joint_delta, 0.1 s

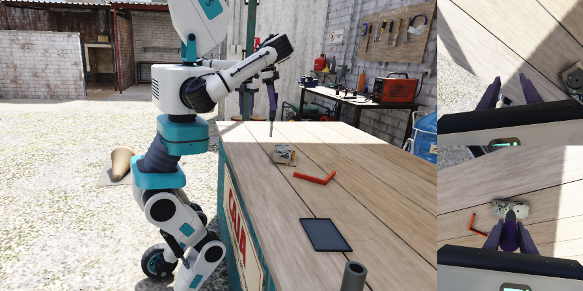R joints 122 9 -101 85 -71 93 -70, 472 -24 246, 19 -15 -97, 62 79 0, 36. L joints 109 51 -100 101 -80 91 80, 473 258 162, 5 0 -100, 51 -86 3, 50. Torso joints 273. Base. Camera -245 -1159 479, 35 89 -31, 93 -36 3

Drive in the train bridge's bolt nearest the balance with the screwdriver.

R504523497517502506511490 L493472505483501495492500 B500500498
